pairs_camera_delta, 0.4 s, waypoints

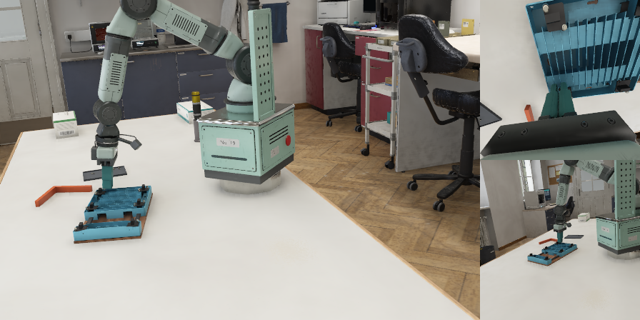R -402 72 1622, -7 96 29, 10 29 -95, 6. Camera 1347, -6 -95 -30

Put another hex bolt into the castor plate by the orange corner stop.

position x=+0 y=+2 z=+1 rotation rx=+0.0 ry=+0.2 rz=-0.1 grip=-6
